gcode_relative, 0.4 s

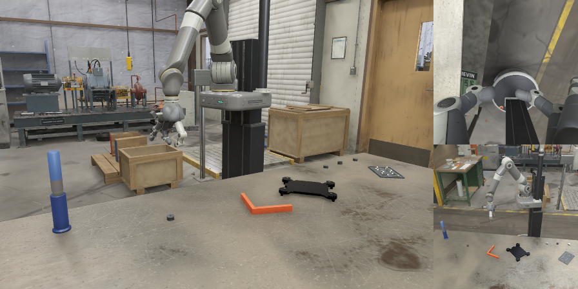R 466 117 129, 0 0 -100, -4 -100 0, 36, tips 0 -31 158, 30 125 157, 0 29 160, -30 125 157. Base. Camera 1213 1190 426, -66 -71 -22, -73 68 0

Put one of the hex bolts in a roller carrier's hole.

G91 G1 X-4.4 Y15.0 Z0.3 A0.0 B0.0 C1.7 S35.9
M100 (base) 15.1 1.6 11.9
